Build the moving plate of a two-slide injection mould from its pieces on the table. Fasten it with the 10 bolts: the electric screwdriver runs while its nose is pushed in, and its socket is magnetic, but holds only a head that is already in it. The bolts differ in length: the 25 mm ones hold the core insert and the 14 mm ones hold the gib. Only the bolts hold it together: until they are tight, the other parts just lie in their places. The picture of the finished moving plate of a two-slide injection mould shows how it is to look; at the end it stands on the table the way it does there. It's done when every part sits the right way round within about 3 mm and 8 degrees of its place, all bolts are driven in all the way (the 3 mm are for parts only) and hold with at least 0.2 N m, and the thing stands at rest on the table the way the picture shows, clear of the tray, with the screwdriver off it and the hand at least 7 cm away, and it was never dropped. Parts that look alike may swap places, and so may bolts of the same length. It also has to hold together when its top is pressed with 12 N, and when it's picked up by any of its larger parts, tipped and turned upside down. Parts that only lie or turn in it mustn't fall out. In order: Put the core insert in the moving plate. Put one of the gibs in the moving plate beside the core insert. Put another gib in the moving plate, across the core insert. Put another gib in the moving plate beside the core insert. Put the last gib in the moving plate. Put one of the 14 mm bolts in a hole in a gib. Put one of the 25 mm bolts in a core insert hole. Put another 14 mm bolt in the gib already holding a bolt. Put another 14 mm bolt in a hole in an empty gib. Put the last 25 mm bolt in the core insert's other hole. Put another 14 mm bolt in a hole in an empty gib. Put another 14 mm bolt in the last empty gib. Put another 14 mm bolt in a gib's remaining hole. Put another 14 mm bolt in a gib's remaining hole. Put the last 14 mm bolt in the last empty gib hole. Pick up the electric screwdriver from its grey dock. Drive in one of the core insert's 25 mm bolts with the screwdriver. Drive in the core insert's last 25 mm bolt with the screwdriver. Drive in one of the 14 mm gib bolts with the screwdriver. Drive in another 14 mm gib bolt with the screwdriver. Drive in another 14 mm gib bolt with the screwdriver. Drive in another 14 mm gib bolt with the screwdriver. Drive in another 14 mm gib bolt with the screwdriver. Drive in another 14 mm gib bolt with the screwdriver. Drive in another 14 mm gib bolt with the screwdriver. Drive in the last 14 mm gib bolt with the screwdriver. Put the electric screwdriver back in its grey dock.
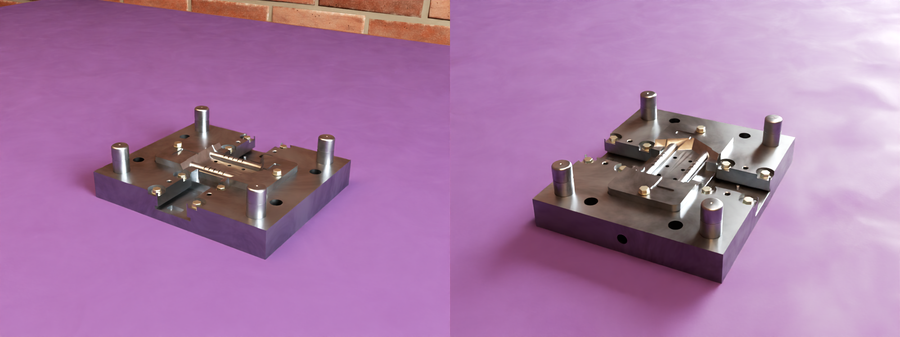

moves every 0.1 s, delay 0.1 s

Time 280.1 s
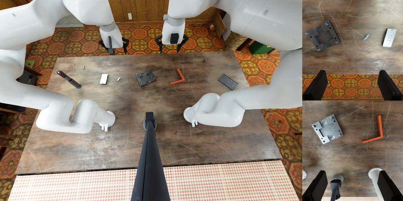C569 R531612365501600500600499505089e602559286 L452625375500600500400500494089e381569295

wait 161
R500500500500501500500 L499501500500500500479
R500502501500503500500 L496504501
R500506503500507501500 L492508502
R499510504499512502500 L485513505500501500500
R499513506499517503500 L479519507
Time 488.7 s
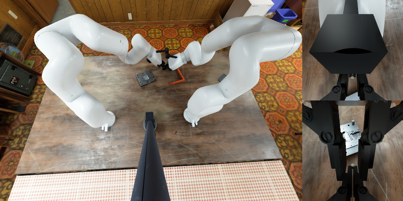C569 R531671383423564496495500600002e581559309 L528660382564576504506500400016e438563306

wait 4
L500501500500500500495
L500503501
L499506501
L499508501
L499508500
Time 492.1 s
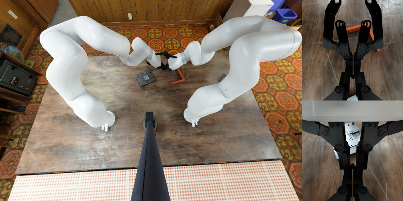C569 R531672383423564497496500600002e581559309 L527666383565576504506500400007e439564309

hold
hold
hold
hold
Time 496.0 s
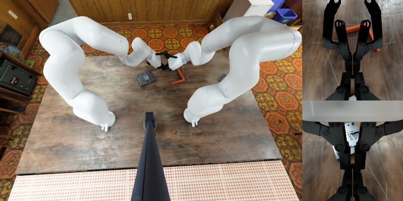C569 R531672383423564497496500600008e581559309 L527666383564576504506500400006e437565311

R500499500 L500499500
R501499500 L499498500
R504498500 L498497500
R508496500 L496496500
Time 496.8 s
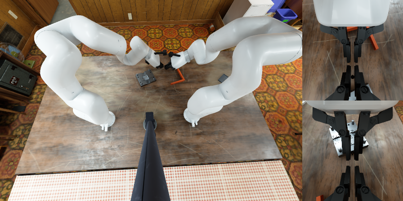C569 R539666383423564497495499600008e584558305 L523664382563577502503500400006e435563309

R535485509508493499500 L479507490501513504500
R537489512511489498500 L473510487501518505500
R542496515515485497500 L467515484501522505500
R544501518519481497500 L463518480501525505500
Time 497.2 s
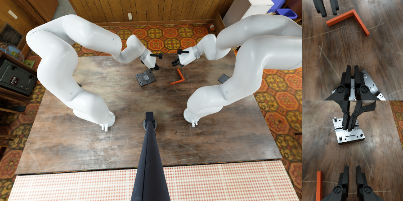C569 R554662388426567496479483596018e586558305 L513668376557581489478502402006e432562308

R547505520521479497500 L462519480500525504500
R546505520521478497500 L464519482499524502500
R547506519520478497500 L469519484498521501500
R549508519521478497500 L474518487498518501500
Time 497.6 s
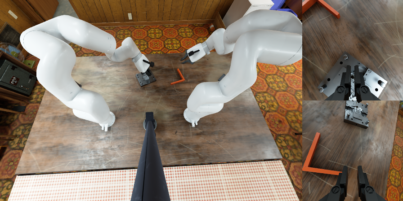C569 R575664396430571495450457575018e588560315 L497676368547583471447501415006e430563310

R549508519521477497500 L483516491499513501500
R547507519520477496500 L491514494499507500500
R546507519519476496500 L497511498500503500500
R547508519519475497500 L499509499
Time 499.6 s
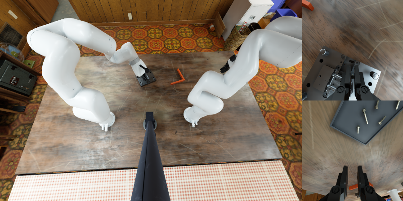C569 R660678380462592490495488401018e611570325 L493684366543583465436500423006e430565315

R527510478509476498500
R523510480507481498500
R515510488505486499500
R510509491503491499500
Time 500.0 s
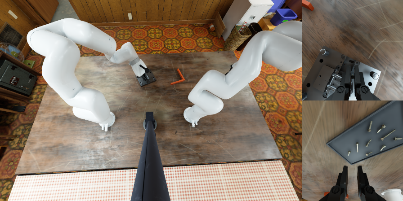C569 R669682371466594490523498403018e615571324 L493684366543583464436500423006e430565315

R505507497501495499500
R502506499
R500506500
hold
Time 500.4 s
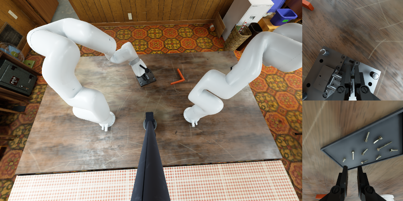C569 R671685371468594490528499404018e616572325 L493684366543583464436500423006e430565315

R499502499
R500501500
hold
hold
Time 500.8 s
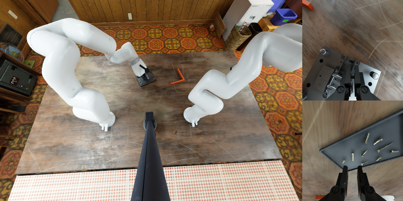C569 R671686370468594490528499404018e616572325 L493684366543583464436500423006e430565315

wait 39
R500501500500500500491 L500501500
R500503500 L501503500
R501505499 L501504500
R501506499 L501504500
R501507500 L500504500
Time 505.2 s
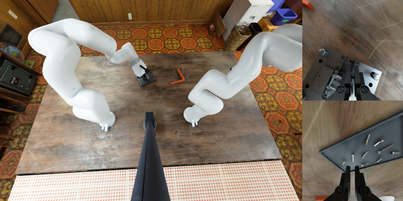C569 R671687370468594490528499404008e616573325 L493685366543583464436500423006e431565316

R501507501 L500503500
R501506500 L500502501
R501505499 L500501502
R500504500 L499501501
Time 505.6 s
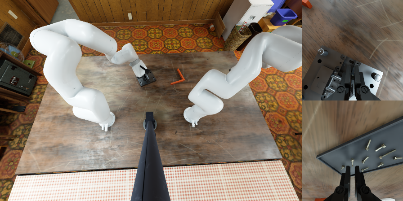C569 R671690370468594490528499404008e617574326 L493686366543583464436500423006e431566316

R499504500 L498502500
R500502500 L498502498
R500502500 L499502497
R500502500500501500500
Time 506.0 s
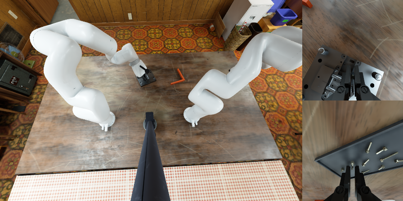C569 R671691370468594490528499404008e618575327 L493686366543583465436500423006e431566316

R500502500 L501502497
R500502500 L502502498
R500503500 L502501499
R500503500 L501500500
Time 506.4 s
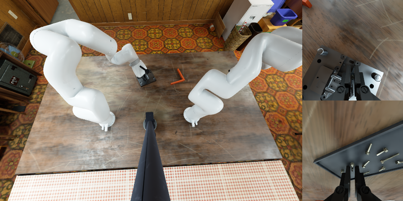C569 R671692370468594490527499404008e618575327 L493687366543583465436500423006e431566316

L500501501
hold
L499501500
R500502500 L499501500
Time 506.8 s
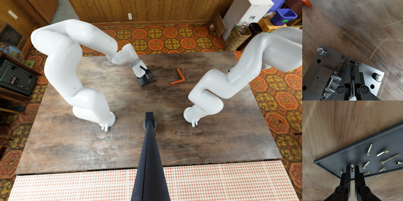C569 R671692370468594490527499404008e618575327 L493687366543583464436500423006e431566317

hold
L500501500
hold
hold
hold
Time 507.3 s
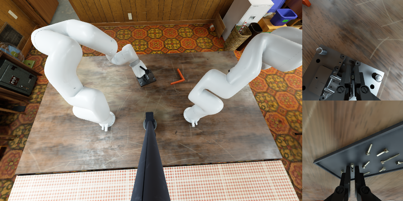C569 R671692370468594490527499404008e618575327 L493688366543583464436500423006e431566317

hold
R500501500500500500495
L500500500
L500501500
hold
L500502500
hold
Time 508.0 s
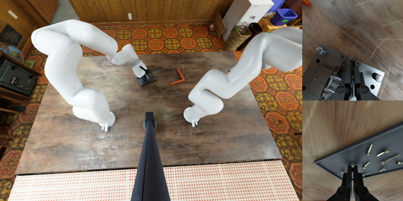C569 R671692370468594490527499404002e618575327 L493688366543583464436500423006e431566317

hold
hold
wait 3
Re504499495 Le497501503
hold
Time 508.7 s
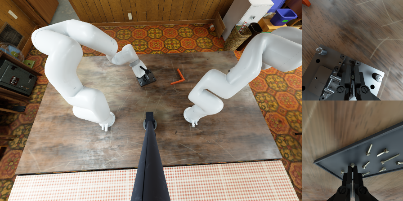C569 R671692370468594490527499404002e619575326 L493688366543583464436500423006e430566317

hold
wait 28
L500501500500500500514
R500499500 L500501500500500500506
R500496500
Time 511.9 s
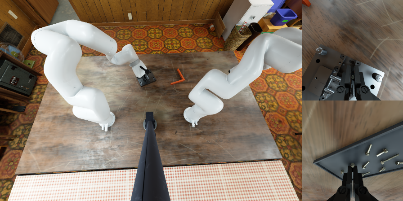C569 R671692370468594490527499404002e619575325 L493688366543583464436500423006e430566318

R500489501
R499483502500501500500
R495477503499504500500 L500502499
R488473504497508501500
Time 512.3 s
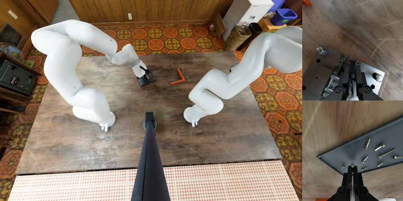C569 R671687371467594490525499403002e617572323 L493688366543583464436500423012e430566318

R481469507495513501500
R474469510493518502500
R469469513491522502500 L500500499
R465468515490526503500 L500498499
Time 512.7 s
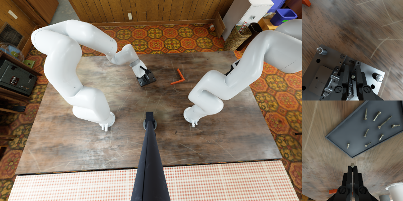C569 R662674374464593491503491400002e609567319 L493688366543583464436500423012e430566318

R462467516489527503500 L501495500
R461467516488527503500 L502492501500499500500
R459466517487527503500 L504490502500498500500
R460467517487527503500 L506490502500497500500
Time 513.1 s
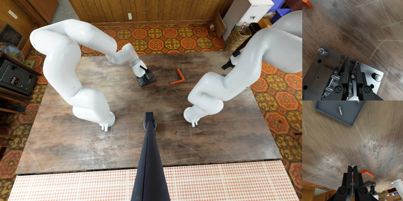C569 R645660381457590491465475410002e602563315 L493685366543583465437500422012e430565316

R459466518486527503500 L508488504501495500500
R460466517486526503500 L510486505501494500503
R460466516486527503500 L513484506501492500500
R463468515486526503500 L516484506500491500500
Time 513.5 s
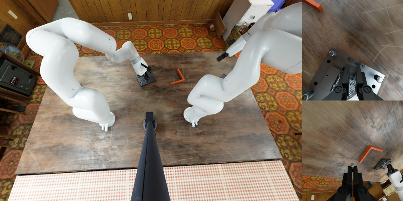C569 R628645388451587492435457437002e597560311 L497680368546583469443500418013e430564312

R461472515485526503500 L518483508500489499500
R459478513484526504500 L520484509500488499500
R459486509483526503500 L521483510501487499500
R461496503483525503500 L522482511501486499500
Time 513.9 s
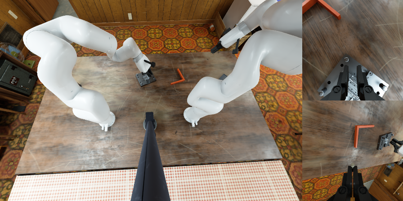C569 R611634394444583493420444478002e593559308 L505673371551583477458501409015e431563309

R458506499483525504500 L522482511500486498500
R456515496482525504500 L523482510500486497500
R456522494482525503500 L521484510500486497500
R455523492482524503500 L522484510499487497500
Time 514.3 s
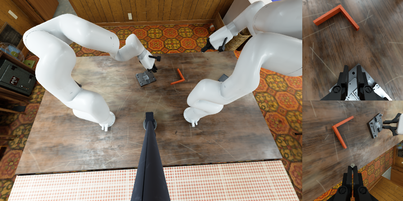C569 R593638394437578493423440523002e590558304 L514665376557581488477502403015e432562307

R453524491481525503500 L520486511499488497500
R454524492480524503500 L518488509500489497500
R453524492480523503500 L517491506500490497500
R453523491480523503500 L514492507499491497500
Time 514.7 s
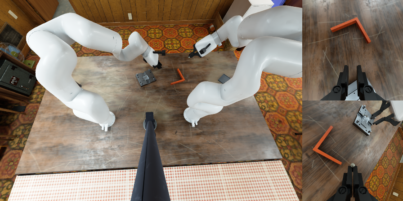C569 R573648390432573494442451565002e587557301 L523660380561579498495501400015e433562307

R451523491479523503500 L510495507499493498500
R452524491479522503500 L508498504500495498500
R454523492480521503500 L506501502500497499500
R456523493481520503500 L503502502500497499500
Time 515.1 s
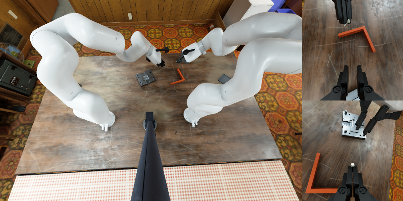C569 R553658386427568495469474592002e585557302 L527658382564577503504500400015e434563308

R460523494483517503500 L502501502
R467521494486513502500 L500503500
R474516495491509501500 L499504501
R481512497495505501500 L500503500
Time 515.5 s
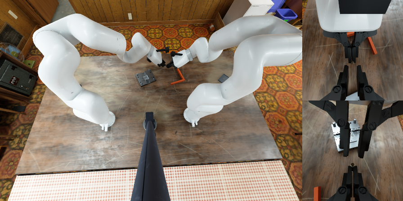C569 R537668383424564496492497600002e583558307 L528659382564576504506500400015e435563309

R487508498498503501500 L500503500
R492506499
R495503500 L499502500
hold
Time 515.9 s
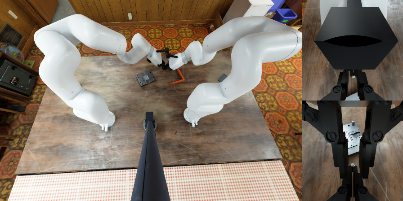C569 R531671382423564497495500600002e583559309 L528660383564576504506500400015e435563309

R500500501
L500501500
hold
hold
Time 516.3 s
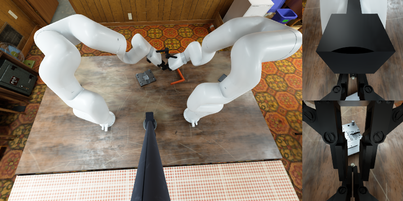C569 R531671383423564497496500600002e583559309 L528660383564576504506500400015e435563309

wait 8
L500500500500500500496
L499503500
L499506499
L499509499500500500507
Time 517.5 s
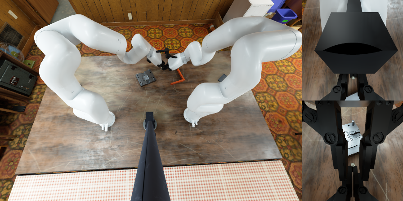C569 R531671383423564497496500600002e583559309 L527661383564576504506500400011e435564310

L499509499500500500500
L498508500
L499506500
L500504500
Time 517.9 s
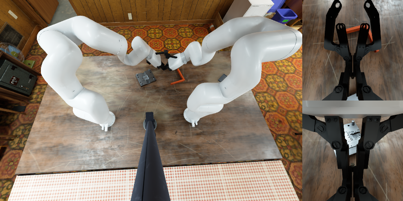C569 R531671383423564497496500600002e583559309 L527664382564576504506500400011e435564312

L500503500
L500502500
L500502500
hold
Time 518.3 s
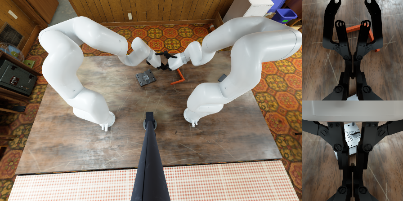C569 R531671383423564497496500600002e583559309 L527666382564576504506500400011e435565312

L499502500
hold
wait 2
L500501500500500500489
hold
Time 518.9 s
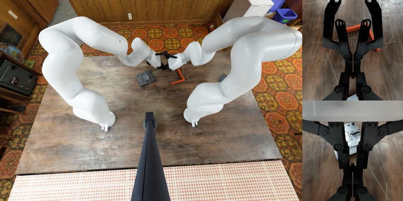C569 R531672383423564497496500600002e583559309 L527666382564576504506500400011e435565312

hold
hold
hold
hold
